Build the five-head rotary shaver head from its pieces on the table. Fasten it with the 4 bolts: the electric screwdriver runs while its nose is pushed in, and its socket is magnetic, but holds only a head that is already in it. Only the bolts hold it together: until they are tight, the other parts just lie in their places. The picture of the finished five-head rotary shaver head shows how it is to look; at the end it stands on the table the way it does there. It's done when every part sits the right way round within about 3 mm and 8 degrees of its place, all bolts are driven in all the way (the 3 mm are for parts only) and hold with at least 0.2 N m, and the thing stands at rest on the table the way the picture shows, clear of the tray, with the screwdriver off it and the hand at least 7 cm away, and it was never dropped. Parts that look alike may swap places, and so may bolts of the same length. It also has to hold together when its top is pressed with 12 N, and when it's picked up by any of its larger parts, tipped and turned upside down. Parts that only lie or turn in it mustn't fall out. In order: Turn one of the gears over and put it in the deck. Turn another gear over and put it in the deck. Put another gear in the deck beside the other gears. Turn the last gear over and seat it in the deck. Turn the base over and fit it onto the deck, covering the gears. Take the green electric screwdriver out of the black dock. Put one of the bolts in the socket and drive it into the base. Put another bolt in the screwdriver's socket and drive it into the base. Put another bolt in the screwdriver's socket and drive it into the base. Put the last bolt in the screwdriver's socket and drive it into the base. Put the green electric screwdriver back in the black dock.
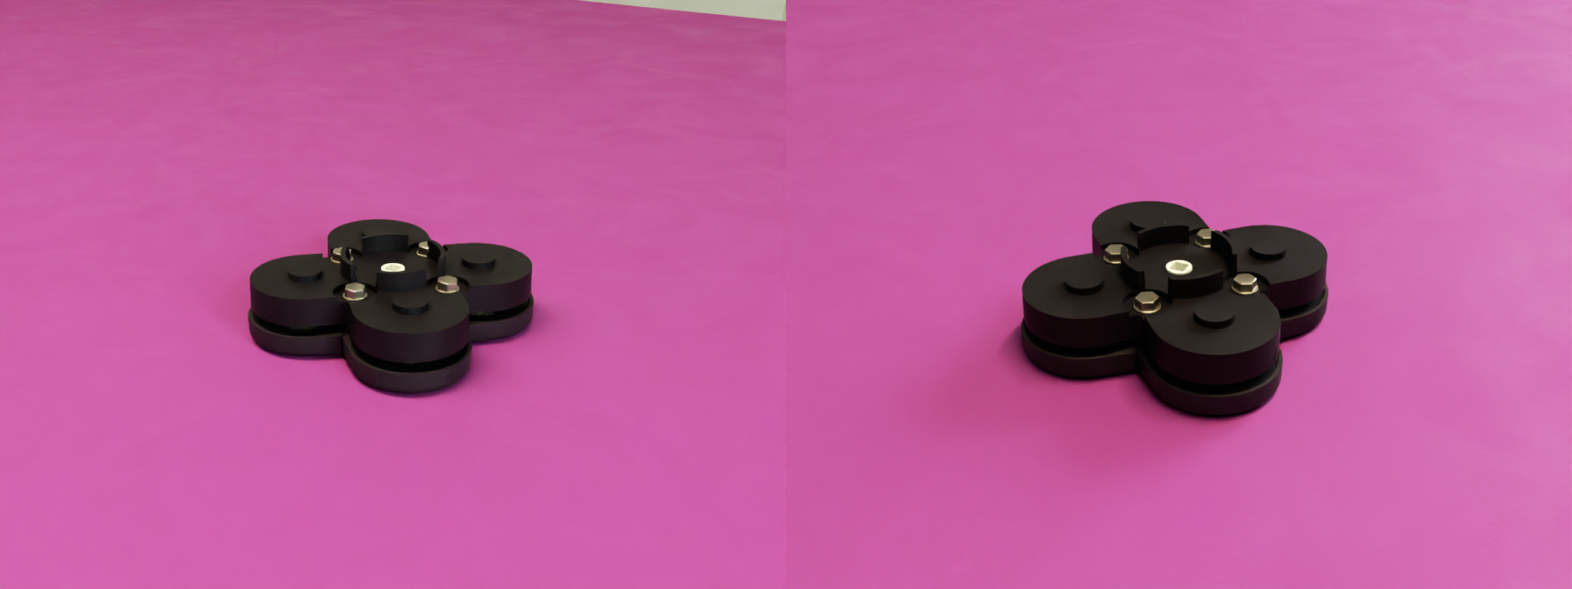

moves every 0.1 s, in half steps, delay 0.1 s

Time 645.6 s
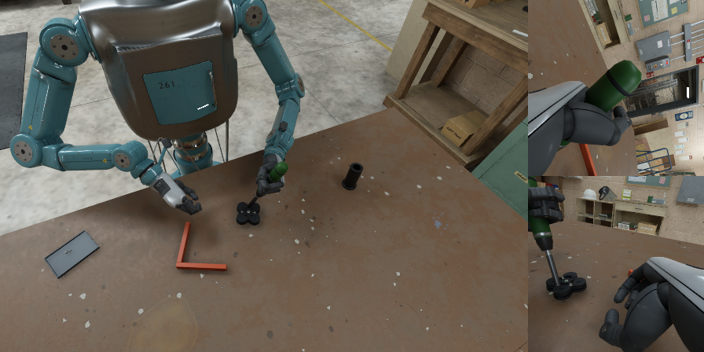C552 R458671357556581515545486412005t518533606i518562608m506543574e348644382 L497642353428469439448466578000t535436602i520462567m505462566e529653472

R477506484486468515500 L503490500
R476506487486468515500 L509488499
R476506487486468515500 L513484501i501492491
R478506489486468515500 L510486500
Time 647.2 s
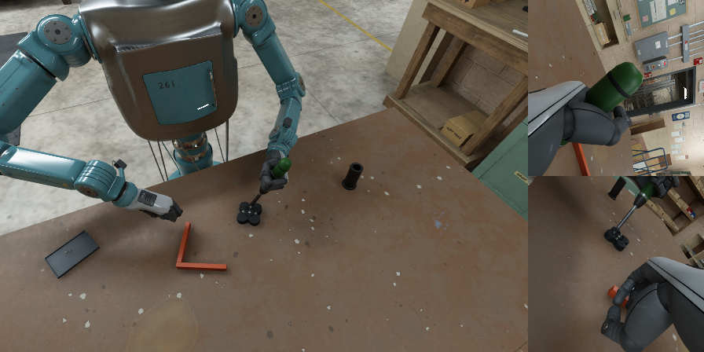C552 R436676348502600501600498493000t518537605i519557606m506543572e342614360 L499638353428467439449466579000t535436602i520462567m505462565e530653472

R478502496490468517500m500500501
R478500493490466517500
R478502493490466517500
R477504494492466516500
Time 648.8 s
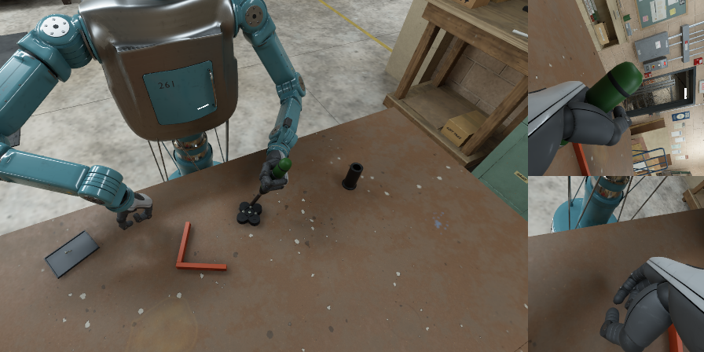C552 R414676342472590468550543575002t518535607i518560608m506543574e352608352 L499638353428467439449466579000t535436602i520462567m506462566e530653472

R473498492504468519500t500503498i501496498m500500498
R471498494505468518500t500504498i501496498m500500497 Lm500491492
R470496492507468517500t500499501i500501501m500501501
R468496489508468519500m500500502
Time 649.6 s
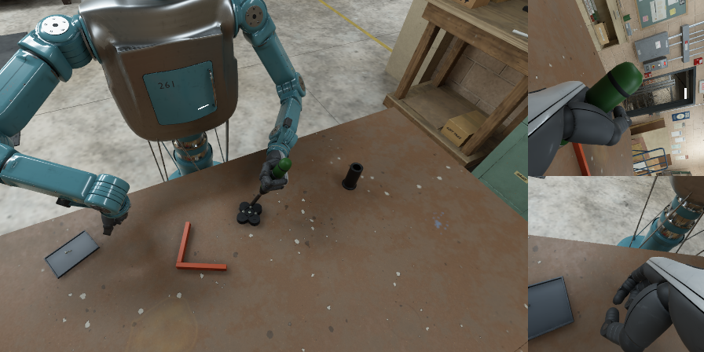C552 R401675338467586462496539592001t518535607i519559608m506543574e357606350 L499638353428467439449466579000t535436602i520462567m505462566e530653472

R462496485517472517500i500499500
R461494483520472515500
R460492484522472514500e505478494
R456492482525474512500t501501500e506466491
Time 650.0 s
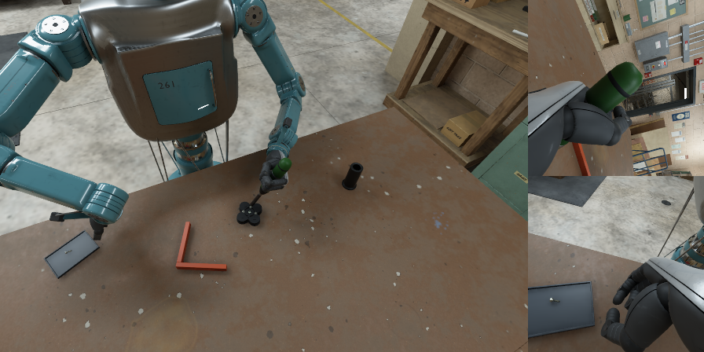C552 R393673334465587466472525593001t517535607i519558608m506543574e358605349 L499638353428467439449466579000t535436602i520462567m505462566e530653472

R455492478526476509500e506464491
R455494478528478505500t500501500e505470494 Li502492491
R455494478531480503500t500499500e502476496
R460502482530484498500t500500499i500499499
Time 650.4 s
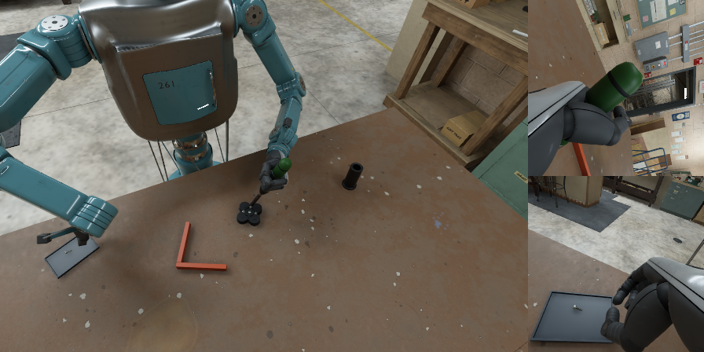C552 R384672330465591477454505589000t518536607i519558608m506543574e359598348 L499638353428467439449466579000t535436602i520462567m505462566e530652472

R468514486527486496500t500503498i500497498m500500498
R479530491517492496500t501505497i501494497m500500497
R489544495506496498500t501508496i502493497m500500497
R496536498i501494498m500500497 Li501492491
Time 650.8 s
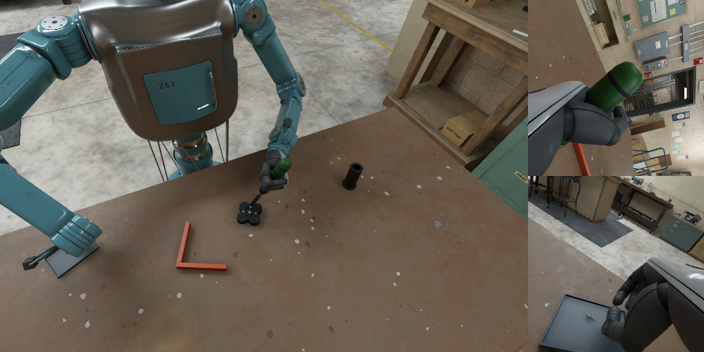C552 R377675328469595491446490583000t518538605i519555606m506543572e359599348 L499638353428467439449466579000t535436602i520462567m505462566e530652472

R500518500m500500497
Rt499497503i499504503m500500504
hold
Ri499504502
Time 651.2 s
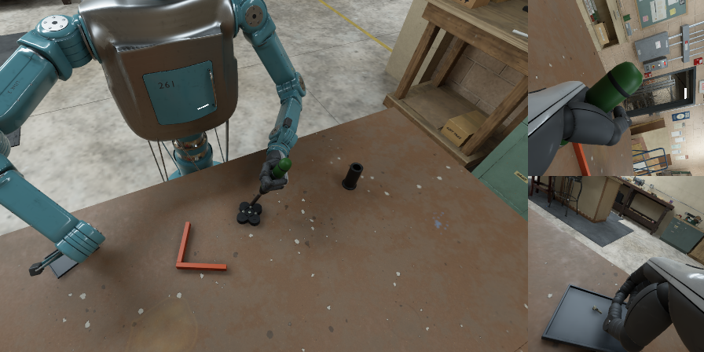C552 R376680327469595491445489583000t518540604i519553606m506543570e361602348 L499638353428467439449466579000t535436602i520462567m505462566e530652472

hold
Rt500499500 Lm501491492
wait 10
Lm500490493
hold
hold
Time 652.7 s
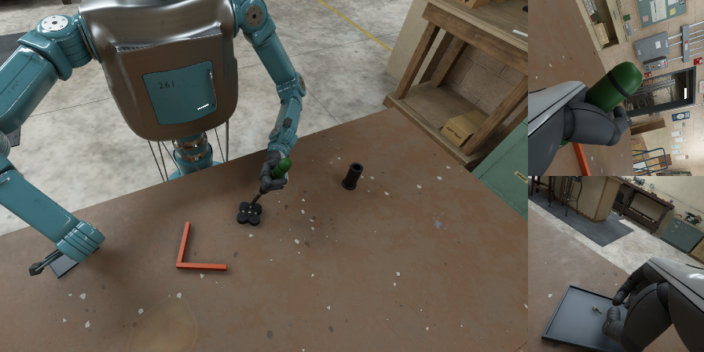C552 R376680327469595491445490583000t518537606i518557608m506543574e361602348 L499638353428467439449466579000t535436602i520462567m506462565e530652472

hold
hold
hold
hold
hold
hold
Lm501491492
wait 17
Lm500490493
hold
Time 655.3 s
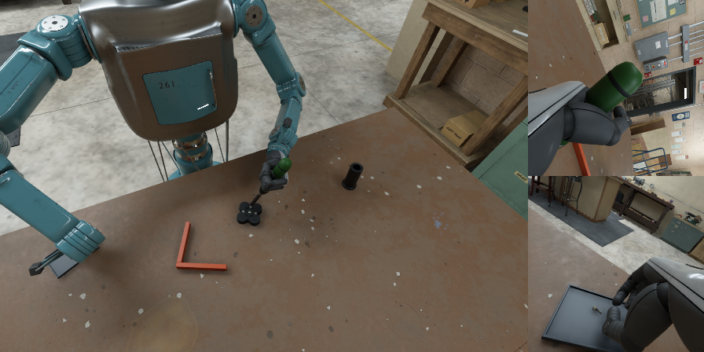C552 R376680327469595491445490583000t518537606i518557608m506543574e361602348 L499638353428467439449466579000t535436602i520462567m506462566e530652472

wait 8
Lm501491492
hold
hold
R496504498
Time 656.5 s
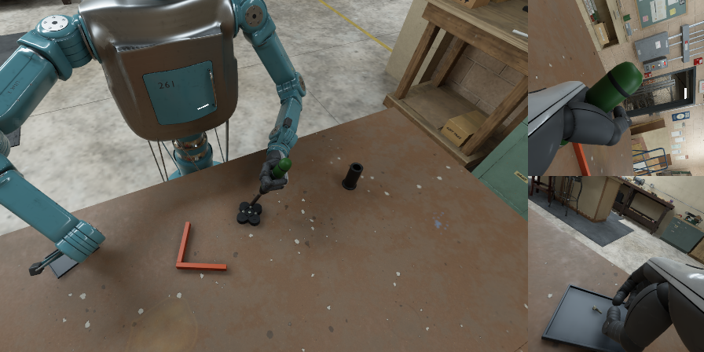C552 R376680327469595491445490583000t518537606i518557608m506543574e361602348 L499638353428467439449466579000t535436602i520462567m506462566e530652472

R489512495
R484518494
R484520494
R490518497
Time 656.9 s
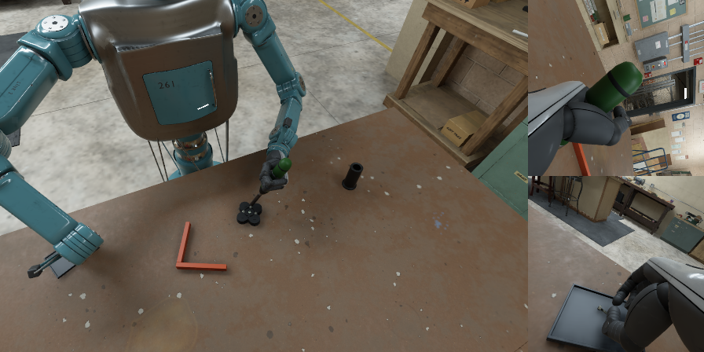C552 R374682327469595491445490583000t518537606i518557608m506543574e360603348 L499638353428467439449466579000t535436602i520462567m506462566e530652472

R496514498
R500510500 Lm500491492
R500510500
R500508500
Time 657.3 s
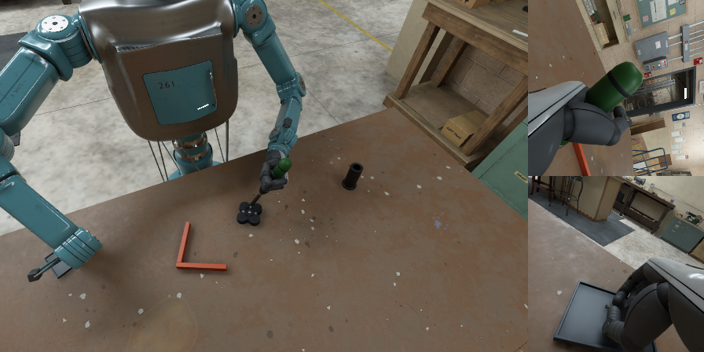C552 R373686326469595491445490583000t518537606i518557608m506543574e361604348 L499638353428467439449466579000t535436602i520462567m506462565e530652472

hold
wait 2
Rt499498502
Re490528510
hold
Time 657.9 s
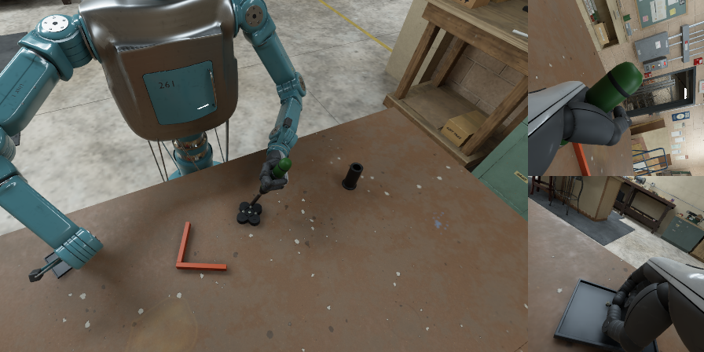C552 R373686326469595491445490583000t518538605i518557608m506543574e361605348 L499638353428467439449466579000t535436602i520462567m505462565e530652472

Rt499497503
Li501492492
Rt499497503 Lm501490493
hold
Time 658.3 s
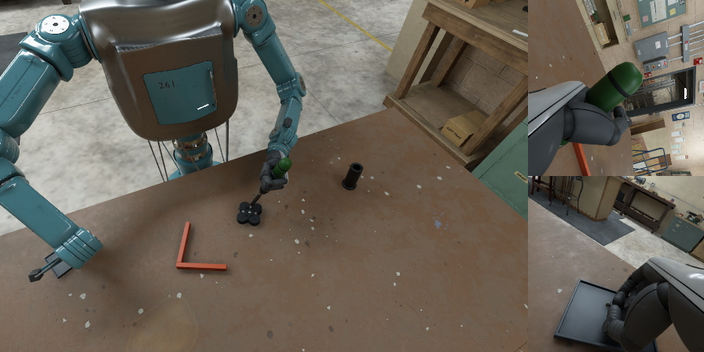C552 R373686326469595491445490583000t518538606i518557608m506543574e360608349 L499638353428467439449466579000t535436602i520462567m505462565e530652472

Rt499496503
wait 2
Rt498496503
Li502492491m500491492
Rt498495503
Rt500502501i501495500
Rt500503501
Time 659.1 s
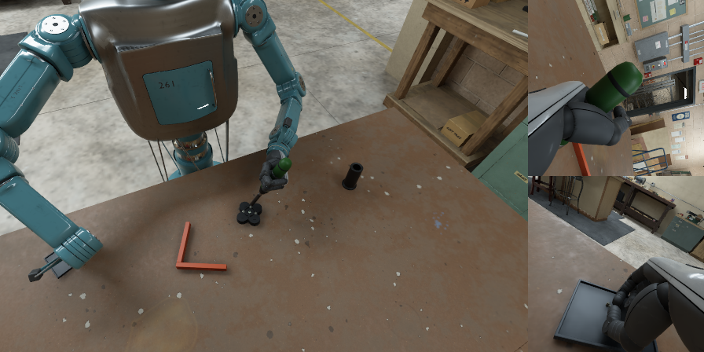C552 R373686326469595491445490583000t518538606i518557608m506543574e360608349 L499638353428467439449466579000t535436602i520462567m505462566e530652472

R498506501501500502500i501495500
Rt500498500i500499499
Rt500500499i500497498m500500499 Li501492491
Rt500503498i500496497m500500497
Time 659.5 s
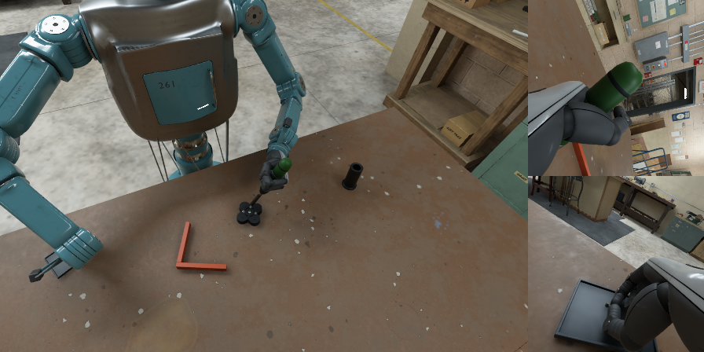C552 R373686326469595491445490583000t518540606i519553609m506543574e360608349 L499638353428467439449466579000t535436602i520462567m505462566e530652472

R498504501t500505498i501495497
Rm500500497
Rm500500497
Rm500500497
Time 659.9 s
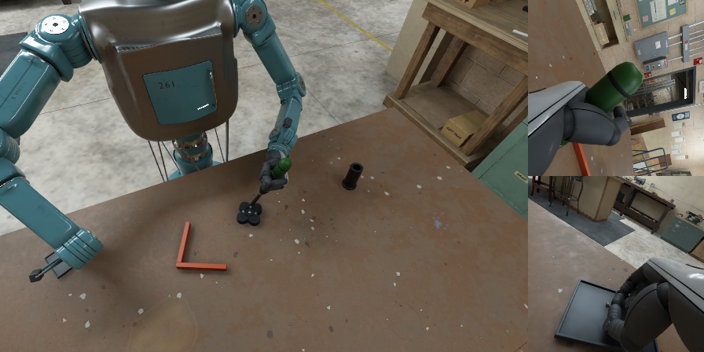C552 R373686326469594491445490583000t518540605i519553608m507543571e360608349 L499638353428467439449466579000t535436602i520462567m505462566e530652472

R498502501m500500497
R498496501m500500497
R498490501i501495497m500500497
R498486501m500500497
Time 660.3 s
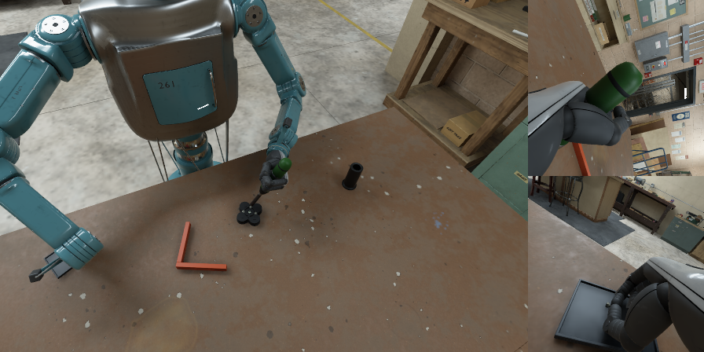C552 R373686326468594491445489583000t518540605i519553608m507543567e360608349 L499638353428467439449466579000t535436602i520462567m505462566e530652472

R501484502m500500497
R501482502m500501498
R500484500m500501498
Rm500501499
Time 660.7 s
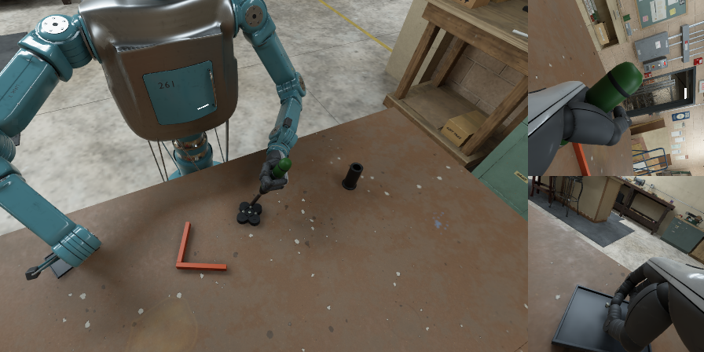C552 R373682326468594491445489583000t518540605i520552608m507544564e358606349 L499638353428467439449466579000t535436602i520462567m505462566e530652472

hold
hold
hold
Re485552520
Lm501491492e496502501
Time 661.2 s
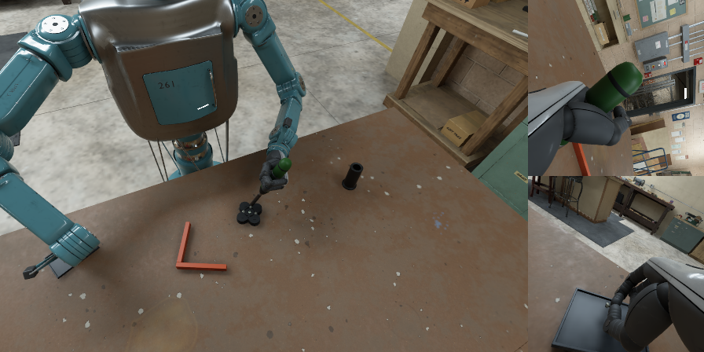C552 R373681326468594491445489583000t518540605i520552608m507545563e358606349 L499638353428467439449466579000t535436602i520462567m505462566e530652472

hold
hold
hold
hold
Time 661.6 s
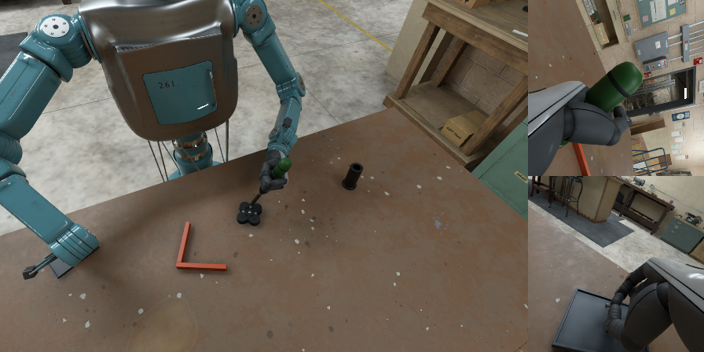C552 R373681326468594491445489583000t518540605i520552608m507545563e356612352 L499638353428467439449466579000t535436602i520462567m506462565e530652472

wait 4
Lm500490493
hold
hold
hold
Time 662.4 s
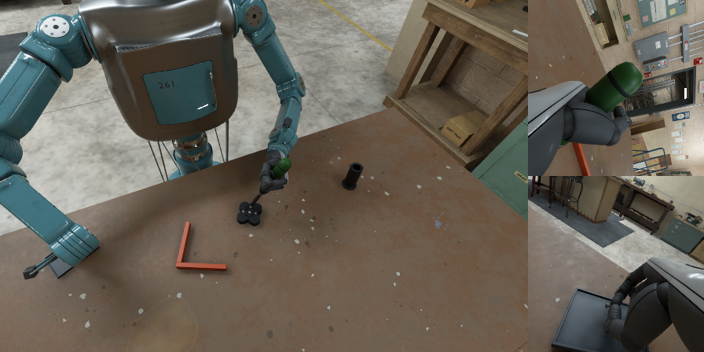C552 R373681326468594491445489583000t518540605i520552608m507545563e356612352 L499638353428467439449466579000t535436602i520462567m505462566e530652472

hold
hold
hold
hold
Lm501491492
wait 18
Lm500490493
hold
hold
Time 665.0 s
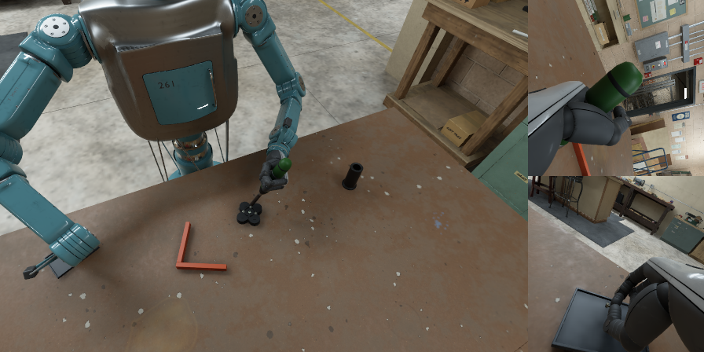C552 R373681326468594491445489583000t518540605i520552608m507545563e356612352 L499638353428467439449466579000t535436602i520462567m505462566e530652472

Lm500491492
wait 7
Lm501491492
hold
hold
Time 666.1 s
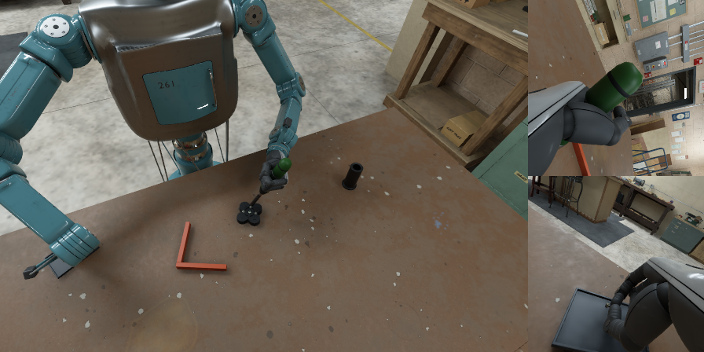C552 R373681326468594491445489583000t518540605i520552608m507545563e356612352 L499638353428467439449466579000t535436602i520462567m505462565e530652472

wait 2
R503492500497502500500 L499486498e484510499
R506478501493504500500 L499462496m501490493
R512472504487510499500e489482498 L496452481505500504500
R519482506479516498500 L489462456511500509500
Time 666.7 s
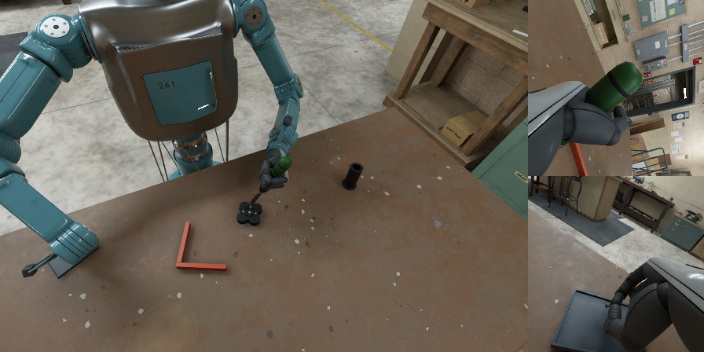C552 R374679326468594489446491584000t518540605i520552608m507545563e355611352 L499634352428467439449466579000t535436602i520462567m506462565e526654472

R523492506473522497500 L480474433516502516500
R526498506473526497500 L474482418519504521500e453506409
R526498506477528494500 L471484413521504522500m500491492e478488406
R526496506479528491500 L471484410521502522500e502474408
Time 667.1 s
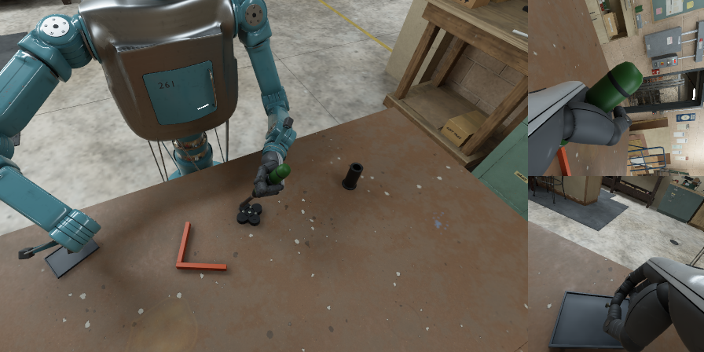C552 R379677327467592477459508591000t518540605i520552608m507545563e353609352 L495628339430465437456452576000t535436602i520462567m506462566e514658457

R525496504480530489500 L473484409519502521500e514462409
R525496504483532490500 L473488409521504519500e517454410
R524496503485532489500 L473488409522504521500e514446412
R522496504485532489500 L473488409522502521500e497444412
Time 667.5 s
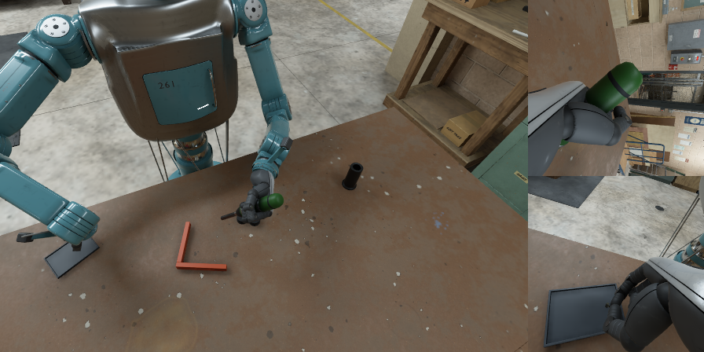C552 R384676328467590471482524595000t518540605i520552608m507545563e351609353 L489625320434463434467436569000t535436602i520462567m505462566e516651437

R521496502488534489500 L469490421518502519500
R521494502489534488500 L464500442514504517500
R521494502491534487500 L455516471506504513500
R521496502492534489500 L447532501499506508500
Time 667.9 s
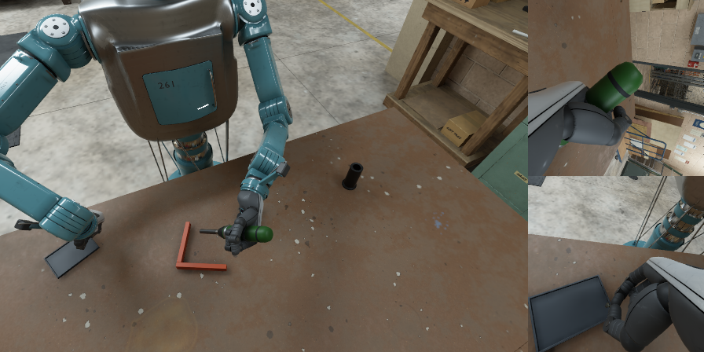C552 R389675328467590470508534594000t518540605i520552608m507545563e349609354 L483624304438462432480423561000t535436602i520462567m505462566e513641422

R521496502495534489500 L454532515
R523496501495536489500 L478516511497502500500
R522496499495536489500
R520496501496536488500
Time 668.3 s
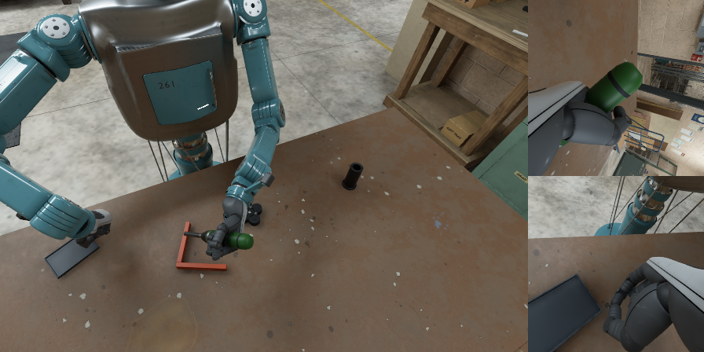C552 R394674329467591474534537586000t518540605i520552608m507545563e347609355 L474629305437458434485424563000t535436602i520462567m505462566e508644423

R518496502496534488500
R520496501498536490500
R522496499500536490500 L500498500
R519494499500536490500
